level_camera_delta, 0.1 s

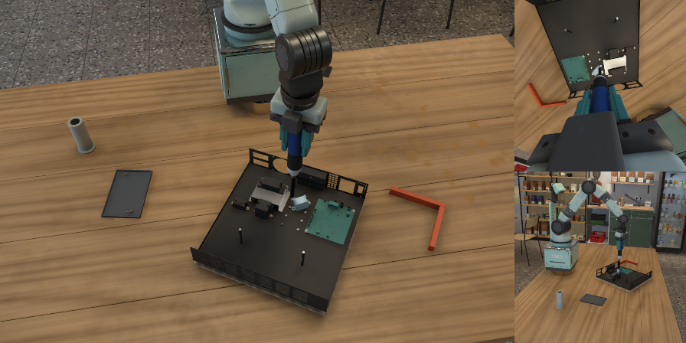R 64 652 617, -1 100 1, -92 -1 40, 32. Camera 892, -2 76 64, 100 2 0

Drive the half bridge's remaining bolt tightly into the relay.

R500502500500500500469
